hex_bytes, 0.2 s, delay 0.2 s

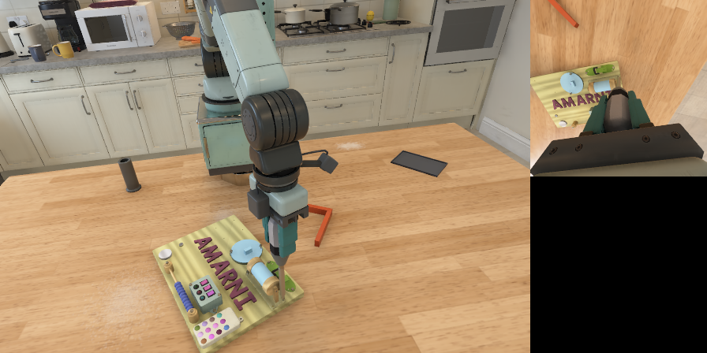R 0 396 409, -1 100 -1, 54 0 -84, 34. Camera 575, -4 54 84, 100 7 0

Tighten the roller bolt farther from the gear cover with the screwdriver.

7FD7FA83F800800800FE9
